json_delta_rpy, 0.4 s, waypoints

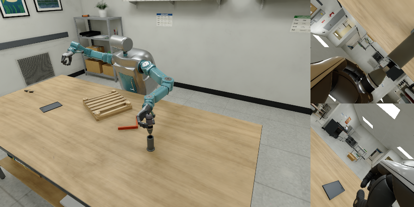R 573 -320 263, 40 14 -90, 85 31 43, 1, tips 18 35 106, 19 58 107, 6 44 74. L 675 735 174, 34 94 -1, -94 34 0, 25, tips 15 -27 124, 24 -67 125, 6 -67 125. Base. Camera 1279 1298 761, -66 -57 -49, -64 76 -2

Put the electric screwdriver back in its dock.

{"right": {"position": {"x": -0.2, "y": -0.5, "z": -0.1}, "thumb": {"thumb_x": 0.1, "thumb_y": 0.0, "thumb_z": 0.0}, "index": {"index_x": 0.0, "index_y": 0.0, "index_z": -0.1}, "middle": {"middle_x": 0.0, "middle_y": 0.4, "middle_z": 0.2}}, "left": {"position": {"x": -0.3, "y": -0.5, "z": -9.1}, "rotation": {"roll": 0.0, "pitch": 0.0, "yaw": 0.1}, "grip": 0.11, "thumb": {"thumb_x": 4.0, "thumb_y": -36.0, "thumb_z": -14.0}, "index": {"index_x": -2.5, "index_y": 19.3, "index_z": -6.4}, "middle": {"middle_x": -1.0, "middle_y": 18.3, "middle_z": -8.0}}, "base": {"forward": 0.0, "left": -0.1, "turn_left": 0.0}}
